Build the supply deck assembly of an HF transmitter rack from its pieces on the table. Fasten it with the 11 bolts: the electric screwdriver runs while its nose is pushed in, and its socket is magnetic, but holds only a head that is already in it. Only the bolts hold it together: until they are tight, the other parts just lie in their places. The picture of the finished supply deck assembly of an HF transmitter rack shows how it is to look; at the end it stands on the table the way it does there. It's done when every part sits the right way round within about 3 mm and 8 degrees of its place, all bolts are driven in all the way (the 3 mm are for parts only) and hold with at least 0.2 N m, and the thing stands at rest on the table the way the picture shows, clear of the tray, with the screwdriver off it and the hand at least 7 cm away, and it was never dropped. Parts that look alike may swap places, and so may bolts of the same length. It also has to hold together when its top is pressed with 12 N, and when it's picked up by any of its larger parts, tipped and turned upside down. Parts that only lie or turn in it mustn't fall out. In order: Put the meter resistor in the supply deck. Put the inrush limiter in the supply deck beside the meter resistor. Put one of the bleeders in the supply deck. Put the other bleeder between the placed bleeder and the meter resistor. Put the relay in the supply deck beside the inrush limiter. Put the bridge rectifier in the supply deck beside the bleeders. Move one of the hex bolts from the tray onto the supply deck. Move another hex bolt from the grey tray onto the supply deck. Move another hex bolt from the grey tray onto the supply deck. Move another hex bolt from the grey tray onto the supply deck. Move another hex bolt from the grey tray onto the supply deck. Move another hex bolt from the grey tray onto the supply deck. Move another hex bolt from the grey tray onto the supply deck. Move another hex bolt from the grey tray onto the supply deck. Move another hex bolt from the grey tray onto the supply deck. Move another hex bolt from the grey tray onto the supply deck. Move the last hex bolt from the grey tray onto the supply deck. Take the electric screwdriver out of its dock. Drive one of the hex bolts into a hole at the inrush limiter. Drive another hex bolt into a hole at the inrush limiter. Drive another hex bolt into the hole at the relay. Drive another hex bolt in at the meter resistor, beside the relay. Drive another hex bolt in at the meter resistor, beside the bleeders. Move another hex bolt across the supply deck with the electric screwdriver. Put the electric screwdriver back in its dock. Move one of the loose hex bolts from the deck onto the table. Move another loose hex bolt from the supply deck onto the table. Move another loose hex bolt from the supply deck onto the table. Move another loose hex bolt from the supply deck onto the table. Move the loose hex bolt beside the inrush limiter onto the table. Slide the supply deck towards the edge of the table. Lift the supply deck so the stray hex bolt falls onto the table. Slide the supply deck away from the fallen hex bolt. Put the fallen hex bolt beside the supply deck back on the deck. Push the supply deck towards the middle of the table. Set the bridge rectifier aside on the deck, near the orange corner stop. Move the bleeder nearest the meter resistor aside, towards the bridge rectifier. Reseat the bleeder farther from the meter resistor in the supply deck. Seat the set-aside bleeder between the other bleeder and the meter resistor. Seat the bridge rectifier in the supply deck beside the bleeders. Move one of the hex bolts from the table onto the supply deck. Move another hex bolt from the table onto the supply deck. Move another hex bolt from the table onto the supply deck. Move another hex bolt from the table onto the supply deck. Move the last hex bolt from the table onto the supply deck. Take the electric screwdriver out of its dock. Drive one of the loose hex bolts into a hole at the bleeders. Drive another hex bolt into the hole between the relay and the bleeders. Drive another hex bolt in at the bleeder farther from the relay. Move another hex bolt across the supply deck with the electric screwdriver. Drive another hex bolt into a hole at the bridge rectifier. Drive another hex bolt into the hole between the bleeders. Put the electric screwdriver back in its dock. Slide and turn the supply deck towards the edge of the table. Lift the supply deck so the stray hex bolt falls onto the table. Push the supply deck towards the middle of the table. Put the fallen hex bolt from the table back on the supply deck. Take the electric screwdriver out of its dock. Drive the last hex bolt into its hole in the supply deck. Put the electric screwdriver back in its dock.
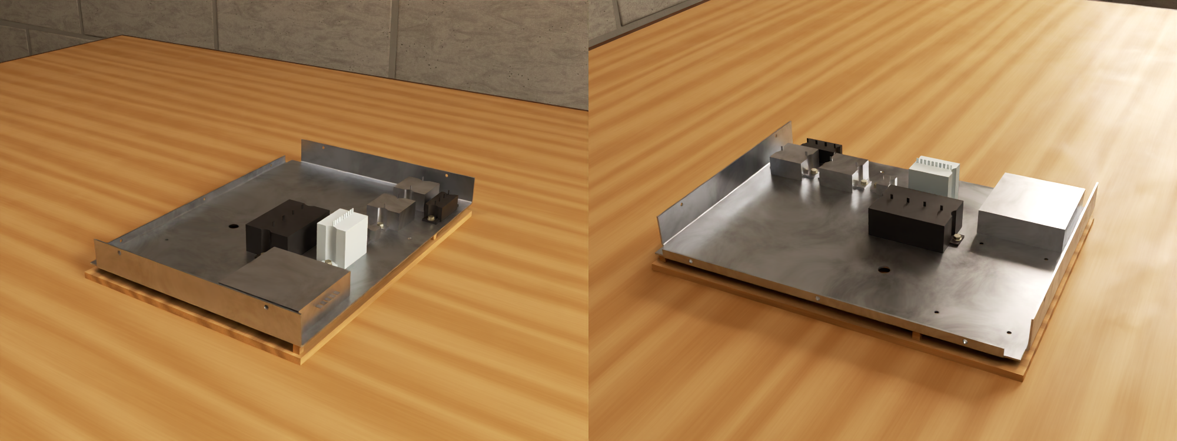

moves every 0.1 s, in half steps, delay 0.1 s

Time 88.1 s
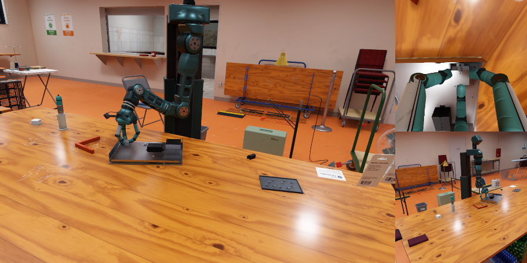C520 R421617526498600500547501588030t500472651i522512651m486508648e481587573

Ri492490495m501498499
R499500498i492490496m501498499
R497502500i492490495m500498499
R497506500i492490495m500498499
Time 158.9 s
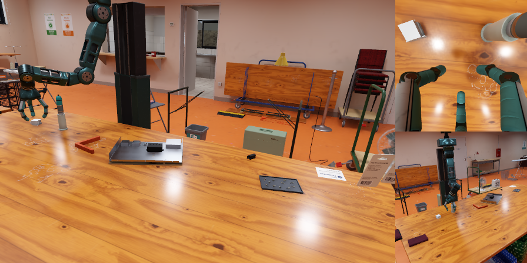C520 R287603566504600502562499422070t500457652i538522653m463521653e345551596

R439512580501564504500
R443510576501558504500
R451508569500550503500
R460506559500540503500
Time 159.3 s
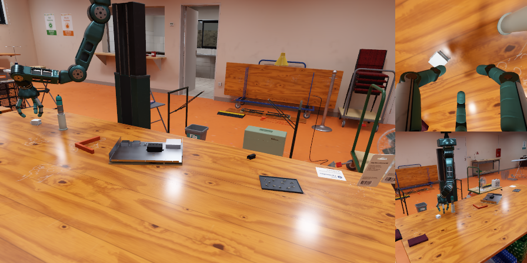C520 R274605583501600501520500402070t500457652i538522653m463521653e335548598

R473504543501528502500
R486504527501516502500
R495502512
R500500503500502500500
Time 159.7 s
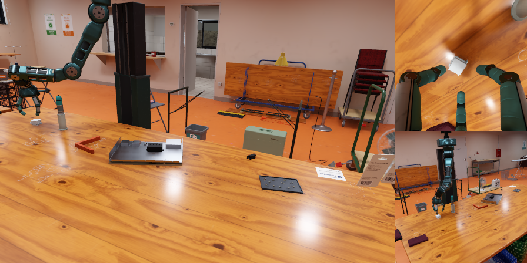C520 R268606593501600500498500400070t500457652i538522653m463521653e329546600

hold
R500500500
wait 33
R500502500
R500510500
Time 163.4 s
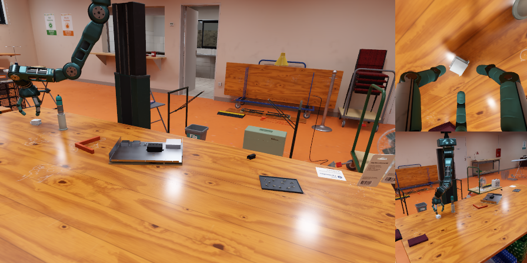C520 R268606594501600500497500400070t500457652i537522653m463521653e329546600

R500520500
R502530499
R502540499
R502546499
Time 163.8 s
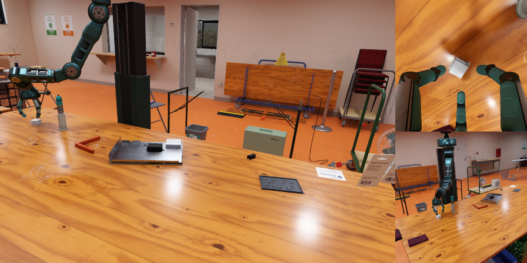C520 R268610594501600500497500400070t500457652i538522653m463521653e328546600

R500546500
R501540502
R501528502
R501516502
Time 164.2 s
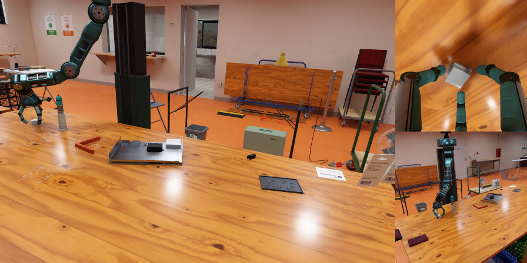C520 R268620594501600500497500400070t500457652i538522653m463521653e327545599

R500508500
R500504500
hold
Rm499501500
hold
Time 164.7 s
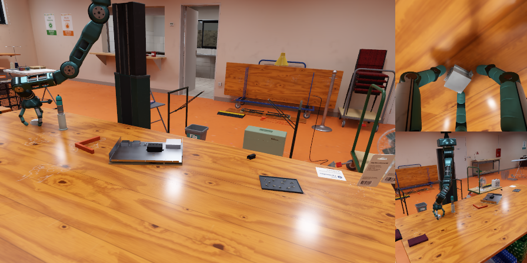C520 R268622594500600500497500400069t500457652i537522653m463521652e326544599

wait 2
R502500499
R501500494
R501500492m499501500
R499500493
R501500494
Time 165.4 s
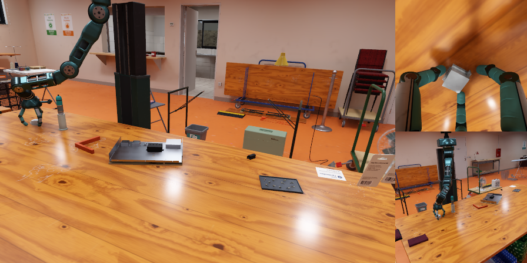C520 R268622593500600500497500400070t500457652i537522653m462522652e326544599

hold
R500496497
R502492496
R501490494m501500500
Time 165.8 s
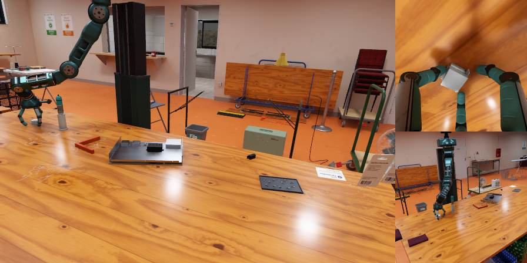C520 R268622592500600500497500400070t500457652i537522653m462522652e326544598

R501490494
R498488494
R501490494
R499490493
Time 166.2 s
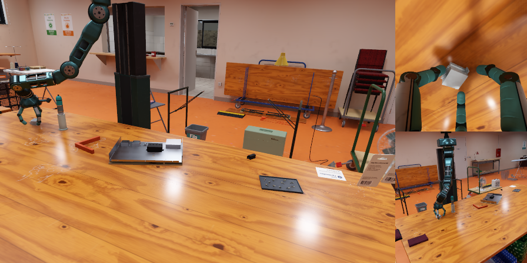C520 R268619591501600500497500400070t500457652i537522653m462522652e326544598

R500488490
R498486488
R500486487
R500488487
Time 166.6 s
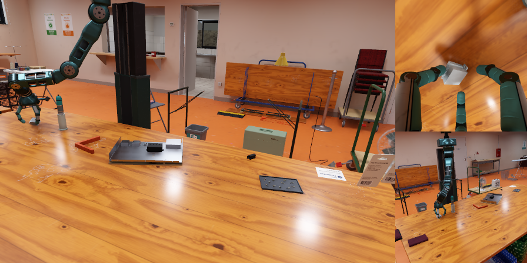C520 R268617589500600500497500400070t500457652i537522653m462522652e326544597

R500490487
R501490489
R500492487
R500494487
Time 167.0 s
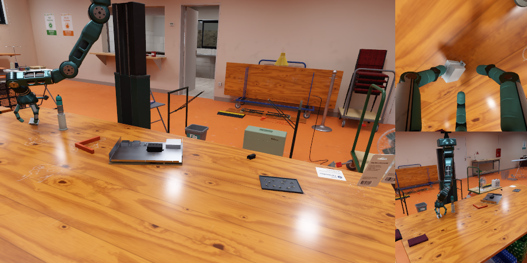C520 R268615586500600500497500400070t500457652i537522653m462522652e326544596

R500494487
R501490492
R500480497
R499476506
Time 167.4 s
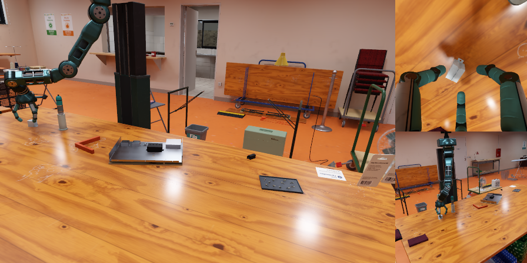C520 R268613584500600500497500400070t500457652i537522653m462522652e326543595

R500476510
R502480514
R500482516
R497486513
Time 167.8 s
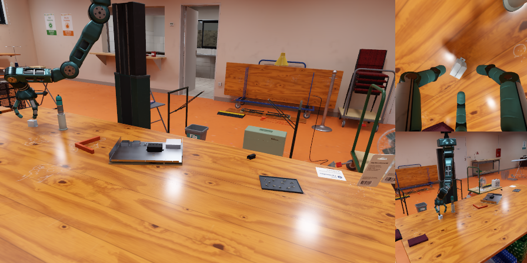C520 R268608586500600500497500400070t500457652i537522653m462522652e327544596

R499492506
hold
hold
hold
hold
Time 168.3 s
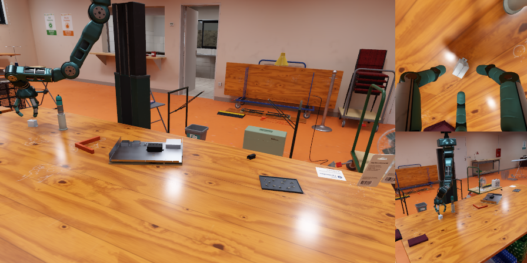C520 R268607587501600500497500400070t500457652i537522653m462522652e327545597

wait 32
R497500500500502500500
R489500499500508500500
R480498498498518501500t500504500i497498500m503498500
R468494496497530503500t500503499i496498499m504498499
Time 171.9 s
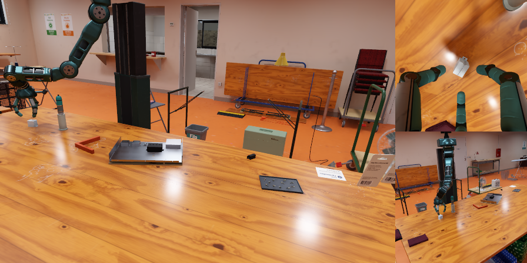C520 R267607587500600500493500400070t500457652i537522653m463522652e326544597

R459494495494542505500t500507499i491495498m509495498
R454492494492554506500t500511497i486492496m514492496
R455494493491562508500t500499501i501501501m499501501
R460494492488566510500t500496502
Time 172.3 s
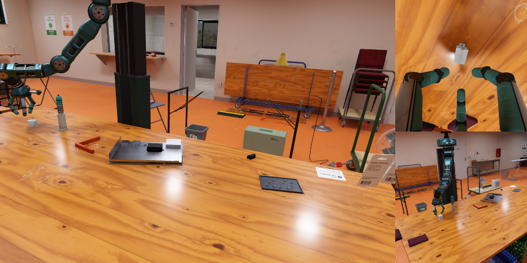C520 R258605586496600496461495408046t500467650i526515650m474515650e316537595

R467496491488566510500
R472496495488566507500
R478498495488568507500
R482498497489568506500
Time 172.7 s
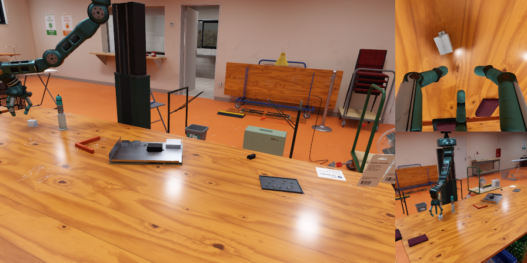C520 R251605584486599492423485438061t500461653i534519653m466520652e308530596

R487498497490568503500
R494498499492568499500
R501500502492568496500
R504500502492568494500
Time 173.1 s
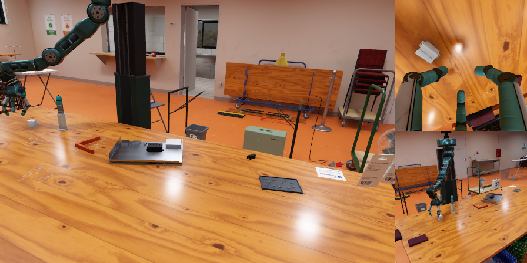C520 R249604584481598494403481483062t500461653i534520653m466520652e305528599

R508500504494568492500
R512502505497568490500
R515504506495568488500
R517502504495568488500
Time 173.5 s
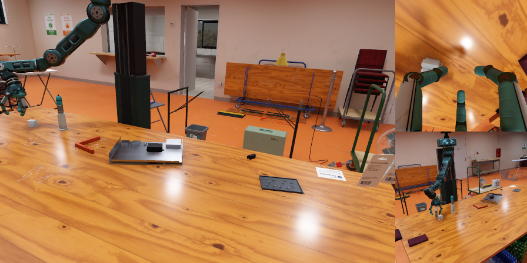C520 R251605584486599499406487532062t500461653i534520653m466520652e306530603

R518502506495568488500
R516502507497568490500
R516502507496568493500
R516502507496568493500
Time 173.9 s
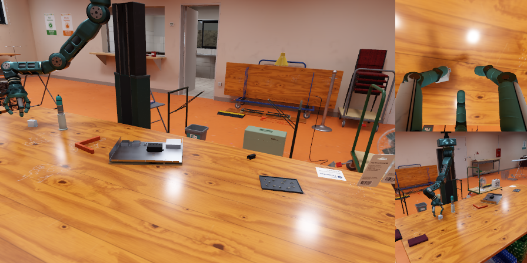C520 R255605586494600502433495574062t500461653i534520653m466520652e310534607

R516504507496568495500
R516504507497570497500
R518504506497570497500
R517504504497570500500
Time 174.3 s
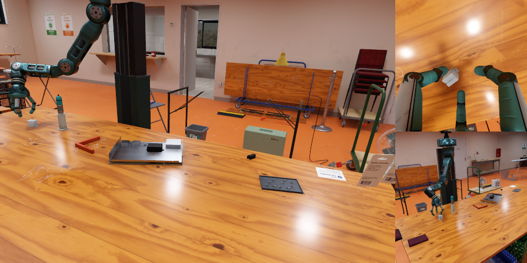C520 R258606587498600501477498597062t500461653i534520653m466520652e319542610

R515504506497568500500
R518506506499568498500
R519508507499570498500
R522508508500570500500
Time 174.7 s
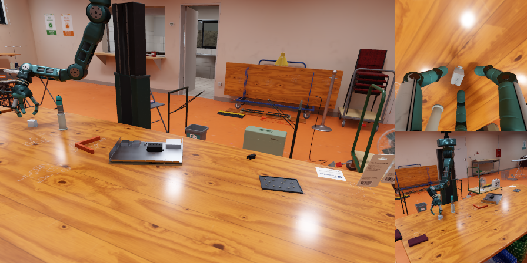C520 R262607588500600500527500596062t500461653i534520653m466520652e330548612

R522510508502568499500
R522512508502566499500
R519514507500564500500
R517512504498556501500
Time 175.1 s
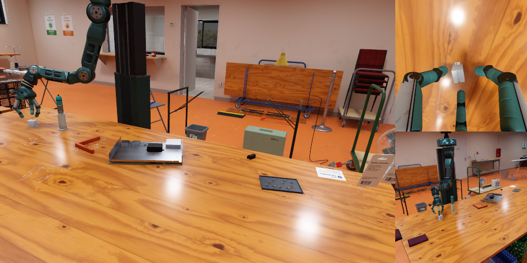C520 R266609590501600501570499571062t500461653i534520653m466520652e342552612

R513510503500544503500
R508506501500530503500
R506504501501520502500
hold
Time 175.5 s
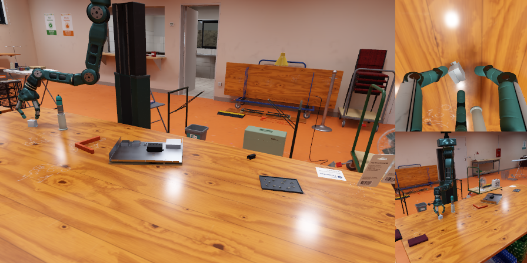C520 R268611590499600500588501548062t500461653i534520653m466520652e348554612

R500500500500502500500
hold
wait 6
R500504500
R500508500500502500500
